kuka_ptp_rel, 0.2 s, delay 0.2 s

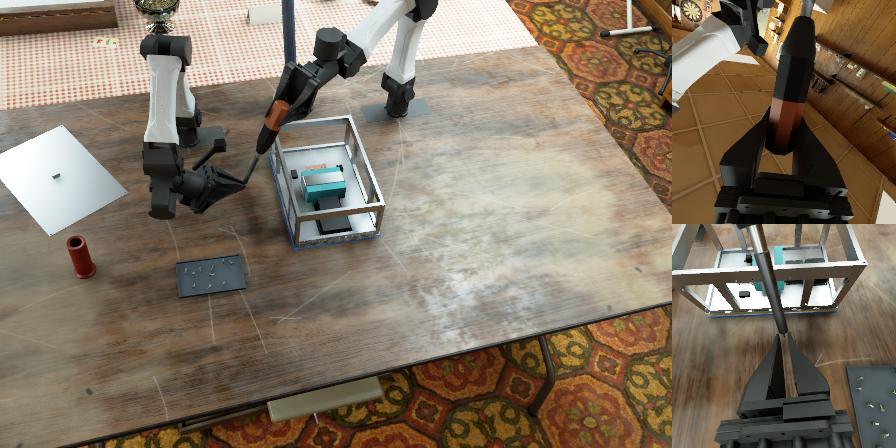R joints -15 16 114 67 38 60, 348 -214 873, 4 81 -59, 99 5 13, 11. L joints 61 -2 119 -33 102 9, 325 -128 1047, 64 -76 9, 76 62 -17, 34. Camera 1401 -410 2071, -58 25 -78, 29 95 9

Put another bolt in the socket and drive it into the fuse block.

R: PTP_REL {A1 -0.87, A2 1.08, A3 -1.62, A4 1.54, A5 0.80, A6 -2.43}
L: PTP_REL {A1 -0.95, A2 -0.96, A3 -1.75, A4 3.44, A5 -0.23, A6 -1.08}
L: GRIP(23.8)
